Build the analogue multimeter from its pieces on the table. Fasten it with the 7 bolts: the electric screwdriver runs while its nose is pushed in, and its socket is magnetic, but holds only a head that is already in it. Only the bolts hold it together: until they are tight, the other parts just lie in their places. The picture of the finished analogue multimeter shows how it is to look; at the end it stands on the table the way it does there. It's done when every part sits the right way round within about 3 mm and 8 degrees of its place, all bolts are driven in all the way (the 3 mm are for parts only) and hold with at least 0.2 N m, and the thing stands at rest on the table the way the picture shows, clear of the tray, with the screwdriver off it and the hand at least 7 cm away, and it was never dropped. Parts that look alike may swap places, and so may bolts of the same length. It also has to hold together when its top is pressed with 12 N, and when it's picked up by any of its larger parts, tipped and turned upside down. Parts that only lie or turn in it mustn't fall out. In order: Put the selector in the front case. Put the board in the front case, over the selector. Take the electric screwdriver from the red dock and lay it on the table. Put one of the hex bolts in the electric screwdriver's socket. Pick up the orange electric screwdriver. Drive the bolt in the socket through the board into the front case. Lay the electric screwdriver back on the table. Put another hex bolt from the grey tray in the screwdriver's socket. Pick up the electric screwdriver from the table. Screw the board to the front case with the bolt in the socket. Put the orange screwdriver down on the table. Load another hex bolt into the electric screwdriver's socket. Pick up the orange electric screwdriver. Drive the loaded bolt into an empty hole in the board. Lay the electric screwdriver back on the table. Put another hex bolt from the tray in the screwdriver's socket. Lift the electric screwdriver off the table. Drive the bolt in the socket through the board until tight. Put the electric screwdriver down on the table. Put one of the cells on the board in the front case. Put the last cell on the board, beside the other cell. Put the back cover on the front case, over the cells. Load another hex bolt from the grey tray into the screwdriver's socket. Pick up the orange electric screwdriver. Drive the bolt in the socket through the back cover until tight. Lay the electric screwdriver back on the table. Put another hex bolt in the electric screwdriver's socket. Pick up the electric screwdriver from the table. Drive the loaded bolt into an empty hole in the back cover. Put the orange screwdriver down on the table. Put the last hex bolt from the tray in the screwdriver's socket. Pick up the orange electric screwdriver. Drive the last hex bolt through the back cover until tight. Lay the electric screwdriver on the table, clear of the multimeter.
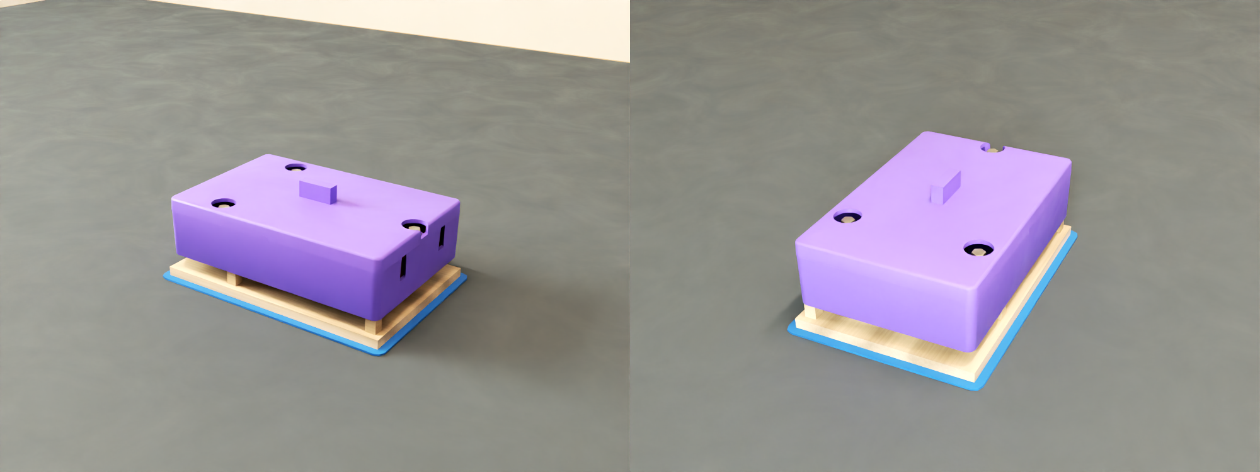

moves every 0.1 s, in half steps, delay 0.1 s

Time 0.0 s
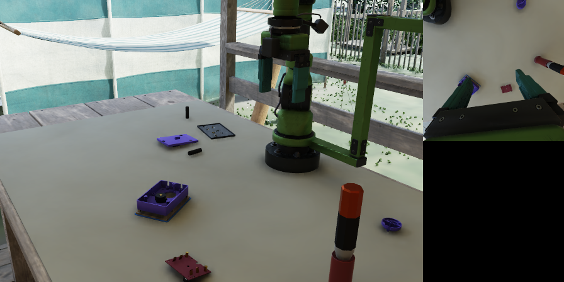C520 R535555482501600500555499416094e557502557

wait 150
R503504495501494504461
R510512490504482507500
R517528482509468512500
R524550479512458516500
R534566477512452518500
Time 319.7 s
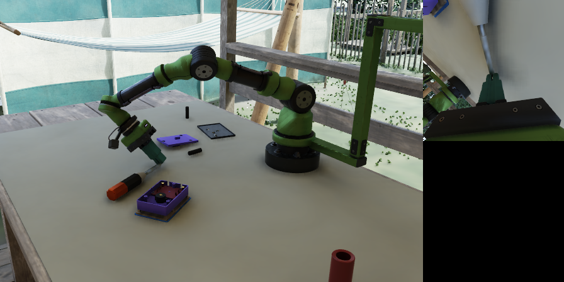C520 R461628561570571491435568533002e490554555

R499500496490502482500
hold
R499500494
hold
hold
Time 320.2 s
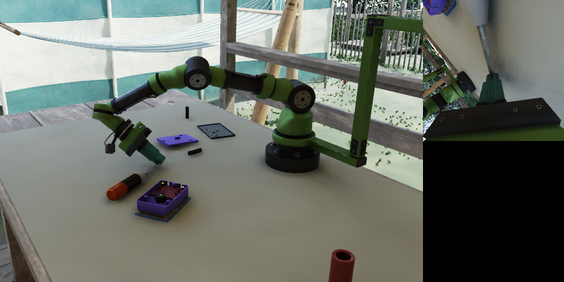C520 R461628561575564487441575531002e488559559

hold
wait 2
R502500498504500507500
R502500498510500520500
R500500498514500530514
R500500498517500533508
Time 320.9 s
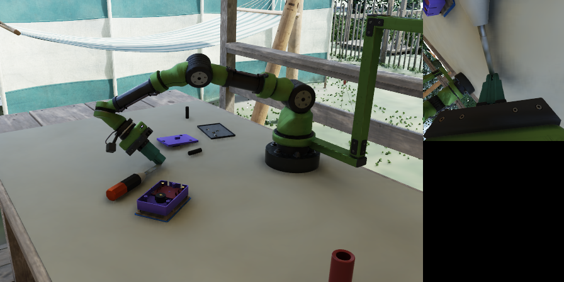C520 R461628561571569489437570533002e490555555

R500500498514500526516
R500500498507502513500
hold
hold
hold
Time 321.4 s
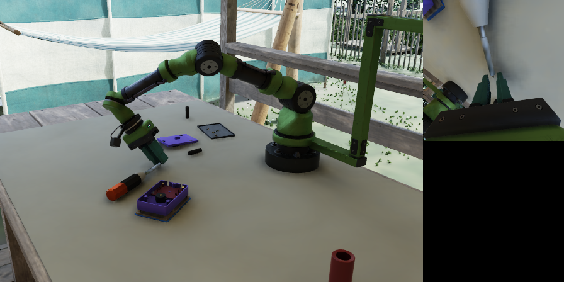C520 R461628560558581496426555539018e495546548

R500500500
hold
hold
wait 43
R492490500
R484478499
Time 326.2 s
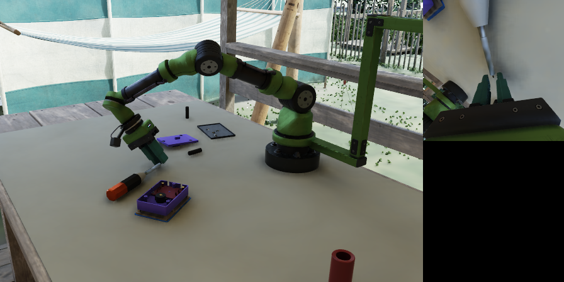C520 R461628560558581496426555539018e495546548

R480470494505498503500
R480468484509496506532
R476470462520496510500
R467478441532494516500
R461486422537494523500
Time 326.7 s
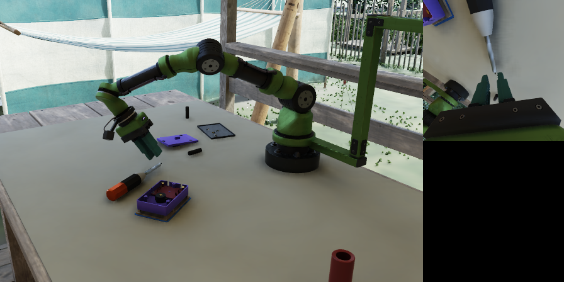C520 R455621556554584504423548542028e497545545

R456490415539494529500
R460496415537494529500
R466502415532494528500
R477508429526494525500
R485512448519496521500
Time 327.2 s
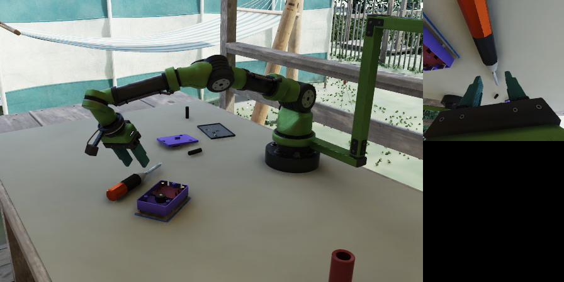C520 R445619534533588536413513548050e502554529

R492510471509498512500
hold
hold
hold
R500500500
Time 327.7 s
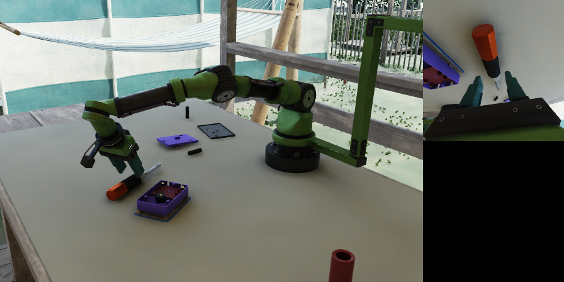C520 R443621527523587544412500547050e504559525

hold
hold
hold
hold
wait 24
R500504500
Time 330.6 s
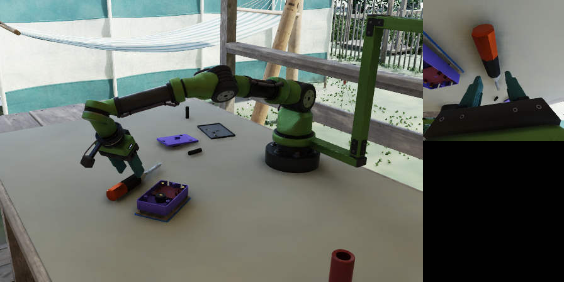C520 R443621527523587544412500547050e504558525

R500516502
R503526504
R500530502
R500530500
R500528500
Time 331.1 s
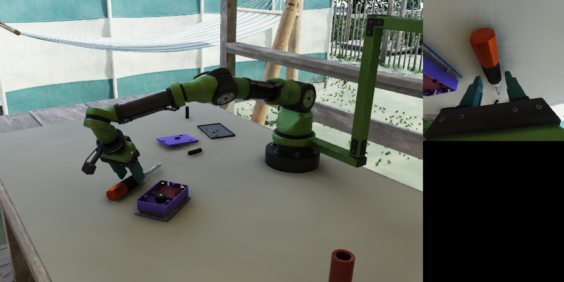C520 R443626527523587544412500547050e503560524

R500524500
R498514498
hold
R500500500
R502500500500500500460
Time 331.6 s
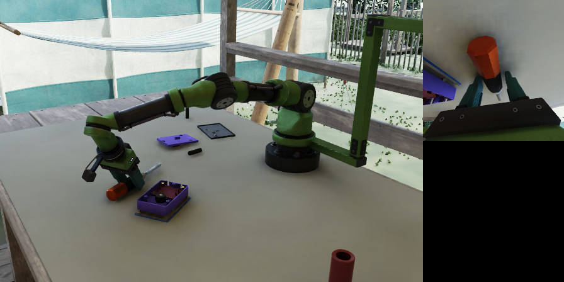C520 R443630527523587544412500547050e503563524

R500500500500500500460
R500500500500500500460
hold
hold
R500500500500500500466
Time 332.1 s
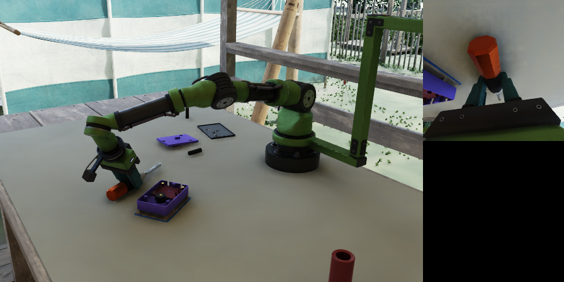C520 R443630527523587544412500547033e503563524

hold
hold
hold
hold
hold
hold
hold
hold
hold
hold
hold
hold
R500500500
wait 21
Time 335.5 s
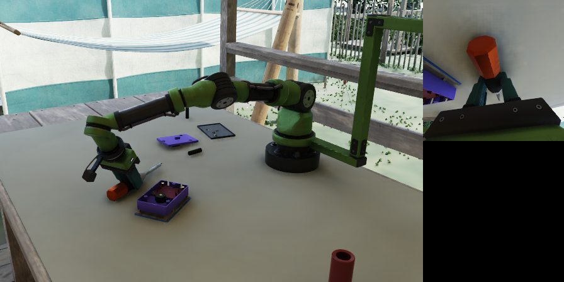C520 R443630527523587544412500547033e503563524

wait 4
R500494500
R500474500498498500500
R504452497492494500500
R511438492479490496500
R520434488466484495500
R525428484454480495500
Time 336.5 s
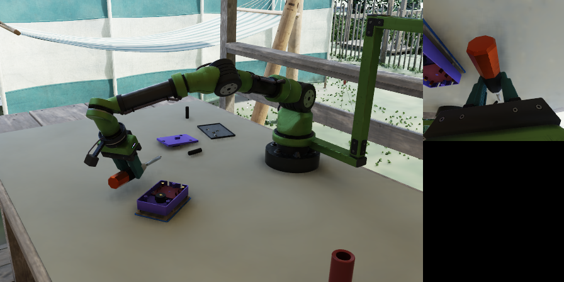C520 R445620527522591535409507541033e505554525

R530424479448480497500
R532422479442482498500
R534424477438482499500
R534426478437484503500
R534432478438488507500
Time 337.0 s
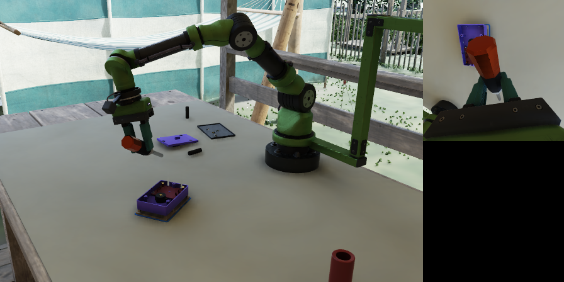C520 R453601521521597488404522516033e515528536

R535438480437490509500
R535446480437490511500
R535456482437492513500
R533466483440492515500
R528474486446494515500
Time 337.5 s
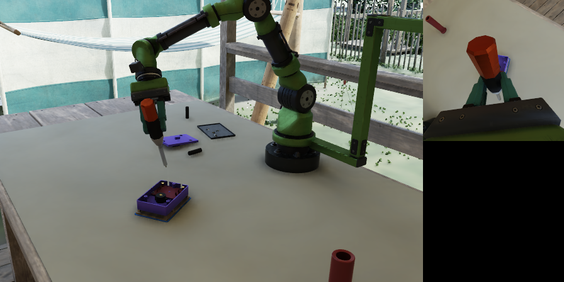C520 R463586515513573433401512494033e527511556

R524484489451494512500
R521498492459494511500
R515508493471496508500
R507506496486498503500
R502500500496500501500
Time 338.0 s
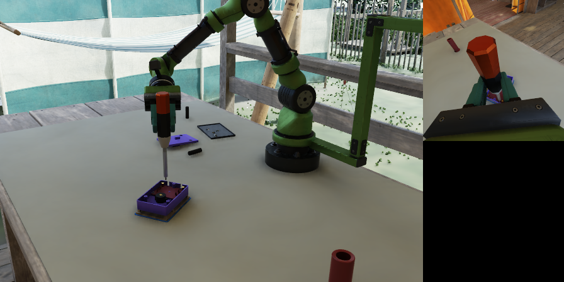C520 R468585513510549414401500489033e526511560

hold
hold
hold
hold
hold
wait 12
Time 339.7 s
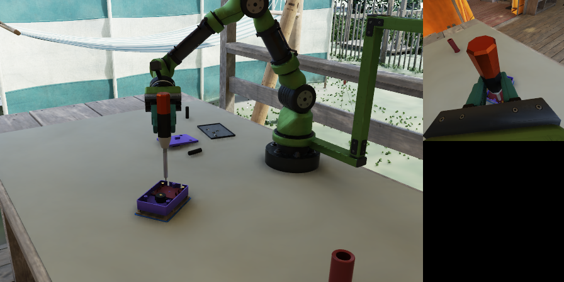C520 R468585513510549413401500489033e525511560

hold
hold
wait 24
R500500502
R503504504
R503504505
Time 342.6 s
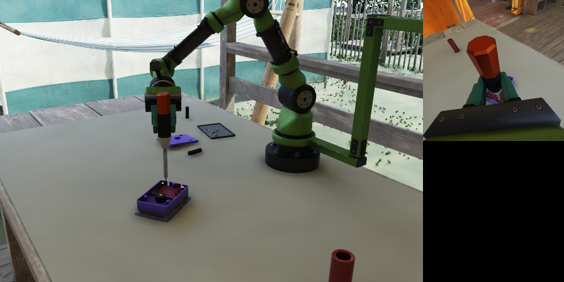C520 R468585513510549413401500489033e525511560

hold
R501500504
R500504502
R500508500
R500510500
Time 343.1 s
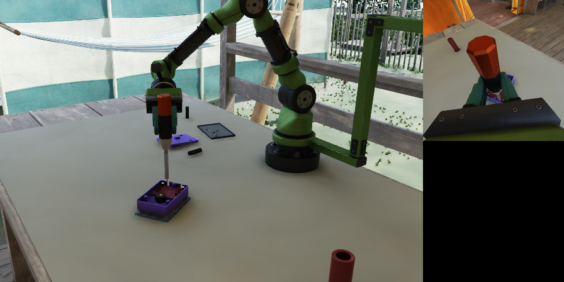C520 R468586514510549413401500489033e525511560

R500510500
R500508500
R500504500
hold
hold
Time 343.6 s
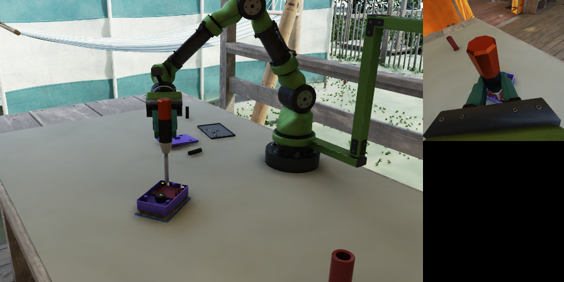C520 R468589514509549413401500489033e524512560

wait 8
R500502502
R500508502
R502512502
R502510502
R503504504
hold
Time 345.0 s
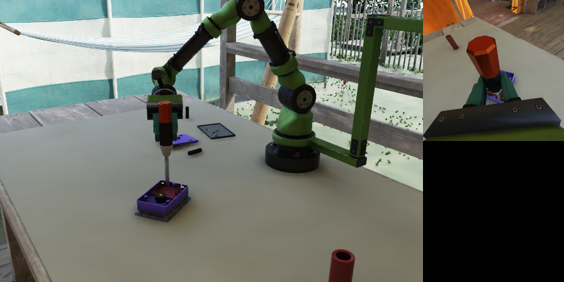C520 R469591514509549413401500489033e523512560

R502502502
R502502502
R503502504502498498500
hold
R501502504
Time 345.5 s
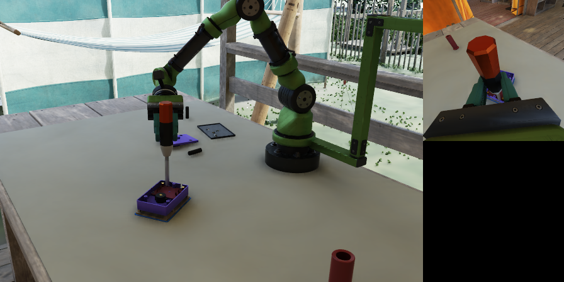C520 R469591515509548413401499489033e522512560

R499502504
R498502502
R498500502
R498500500
hold
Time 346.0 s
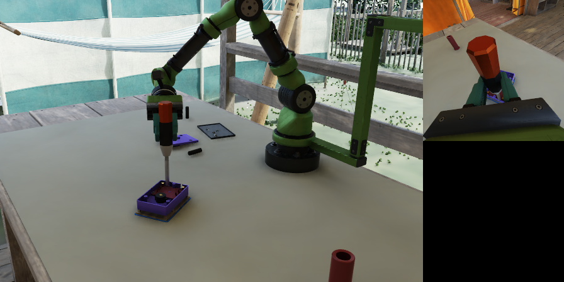C520 R469591515510548413401500488033e522513560

R500502498
R502502498
hold
R504500501
R505500503
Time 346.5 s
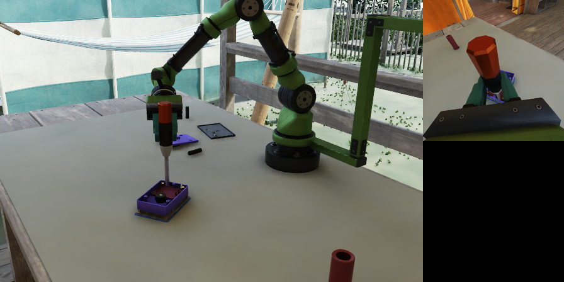C520 R469591515510549413401500488033e522513560

R503502504
R501502504
R499502504502500498500
hold
R496500503
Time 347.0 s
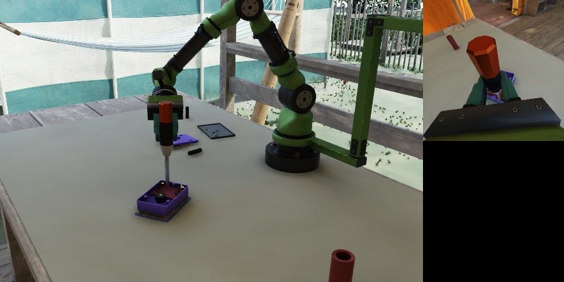C520 R469591515510548413401499489033e522513560

R498502500
R502502500
hold
R502502500
hold
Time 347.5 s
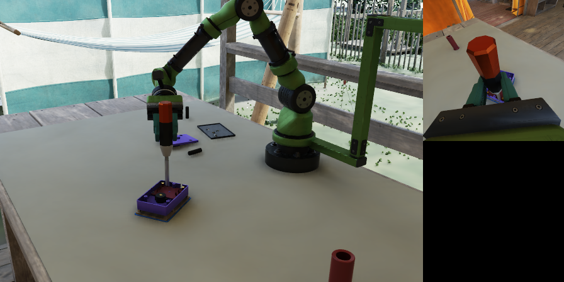C520 R469591515509548413401499489033e522513560

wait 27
R500508502
R500510500
R500510500
hold
hold
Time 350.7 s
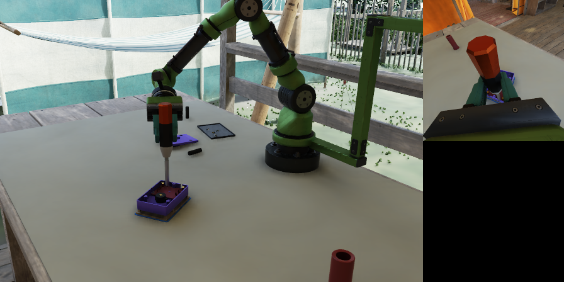C520 R469592515510548413401500489033e522513560

R502506502
hold
hold
hold
R502508502
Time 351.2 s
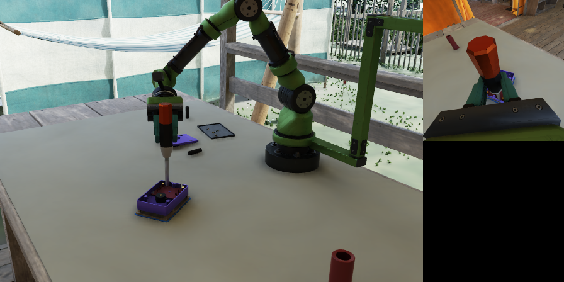C520 R469592515509548413401499489033e522513560

hold
hold
hold
hold
hold
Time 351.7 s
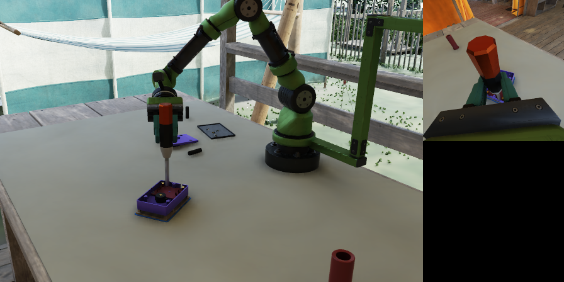C520 R469592515509548413401499489033e521513560

hold
R500506500
hold
hold
hold
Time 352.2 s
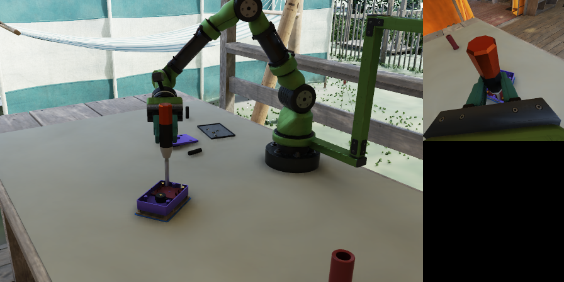C520 R469592515510548413401499489033e521513560

hold
hold
hold
hold
hold
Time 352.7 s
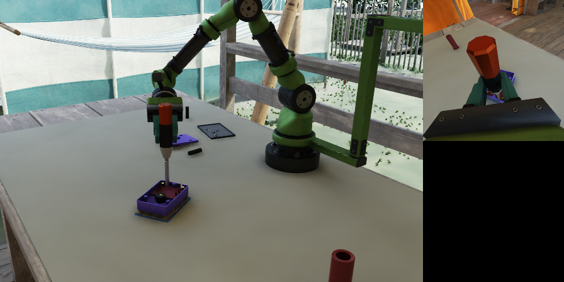C520 R469592515510548413401499489033e521513560

R500506500
hold
hold
R502506502
hold
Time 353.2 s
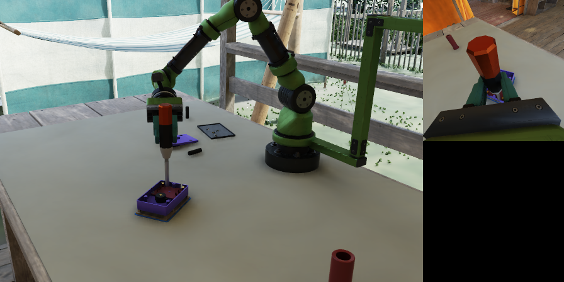C520 R469592515510548413401500489033e521513560

hold
R502506500
R502508500
hold
hold
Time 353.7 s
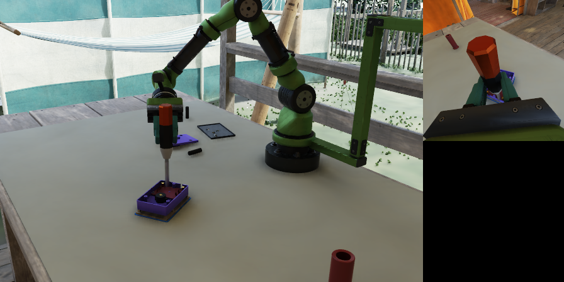C520 R469593515509548413401499489033e521513560

R500508502
hold
hold
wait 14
R502506500
R502504500504496499500
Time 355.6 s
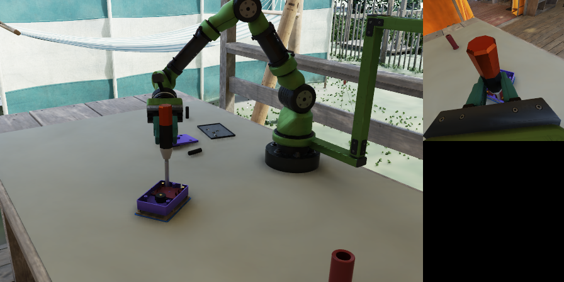C520 R469593515510548413401499489033e521513560

R502500500502492498500
R502500500502492498500
R504498497
R502498498502496500500
R502496498
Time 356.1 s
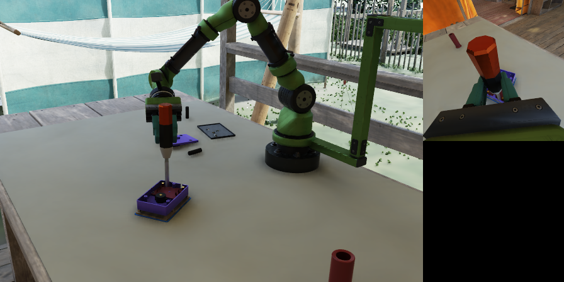C520 R469592515513549414401499485033e520514560

R500496500
R500494500
R500490500
R500488500
R500486500
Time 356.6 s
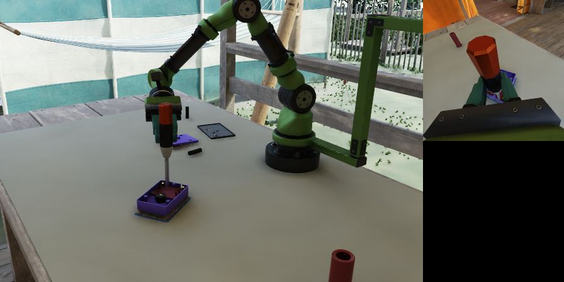C520 R469591514514549414401499483033e521513560

R500486500500500498500
R498484500
R498482502
R496484501
R492486500
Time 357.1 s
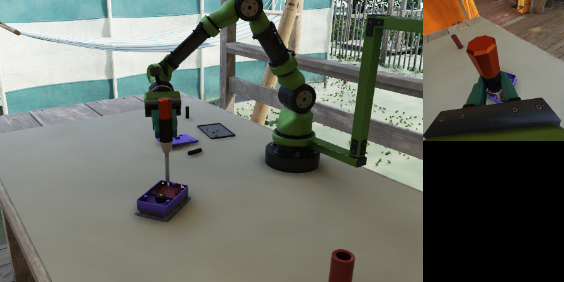C520 R469588515515549414401500483033e522513560

R490490500
R488492501
R490496500
hold
hold
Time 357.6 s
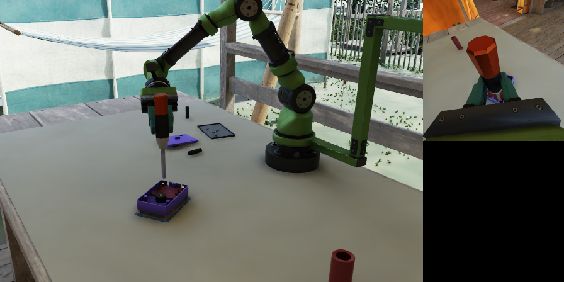C520 R466586515515549414401500483033e521513560

hold
hold
hold
hold
hold
hold
R500498500
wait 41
R500496502502500500500
R508488509513500495500
R513480516527502492500
R515484521541504489500
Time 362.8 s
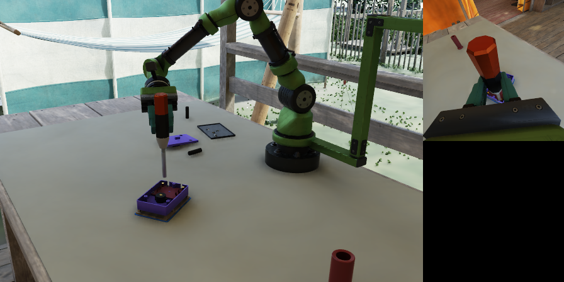C520 R467585515516552416401503483033e523512560

R512498526550506485500
R502514528558508486500
R492526528563512487500
R479538527563514489500
R467550527563518491500e473534438
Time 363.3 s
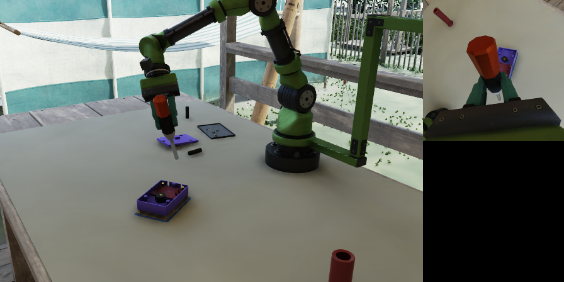C520 R469587522520584449402520495033e530510556

R456560524564520493500
R451564519565522497500
R446570517563522499500
R444574514561522499500
R445578510558520502500
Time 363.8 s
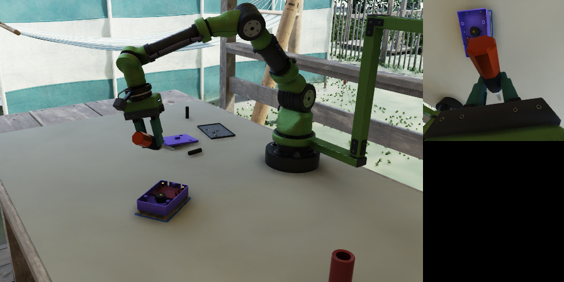C520 R457603528521598502406520527033e519524537

R450580504552518503500
R459574500542514504500
R471564500531510502500
R482548500518506500500
R492534502508502500500
